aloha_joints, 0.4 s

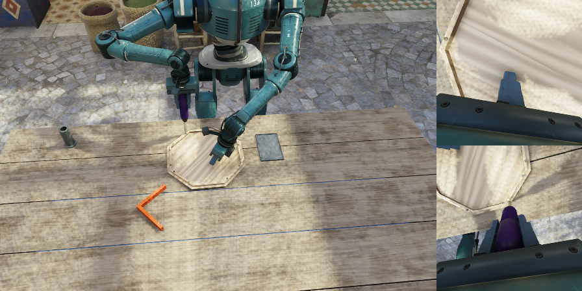R joints 66 64 -72 130 -100 94 65, 341 -236 176, 1 0 -100, -1 -100 0, 33. L joints 73 -10 -108 40 -72 52 -76, 515 -134 24, -2 -38 -93, -87 47 -17, 0. Torso joints 406. Base. Camera 1358 -194 1064, -66 6 -75, 9 100 0
[1.277, -0.181, -1.882, 0.701, -1.259, 0.914, -1.330, 0.00, 1.157, 1.110, -1.250, 2.269, -1.744, 1.647, 1.129, 0.30, 0.406, 0.000, 0.000, 0.000]

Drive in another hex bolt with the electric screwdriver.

[1.264, -0.192, -1.883, 0.675, -1.260, 0.910, -1.344, 0.00, 1.155, 1.103, -1.256, 2.259, -1.747, 1.652, 1.127, 0.00, 0.405, 0.000, 0.000, 0.000]
